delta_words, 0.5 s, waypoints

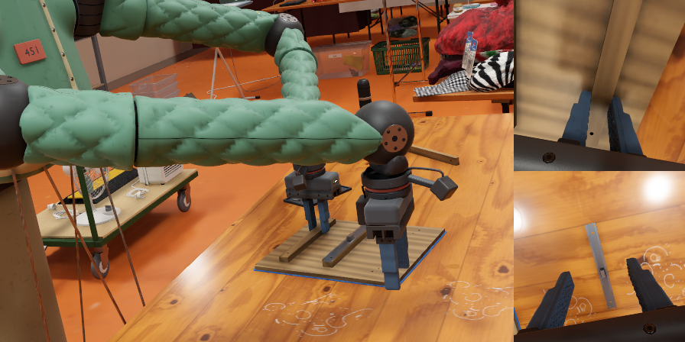R 130 485 1020, 0 100 0, -36 0 -93, 60. L 42 611 1560, 1 100 2, -84 0 54, 20. Camera 635, -4 29 96, 99 15 0

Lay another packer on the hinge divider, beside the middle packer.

R near 1 L left 1 tipaway 0 open 11
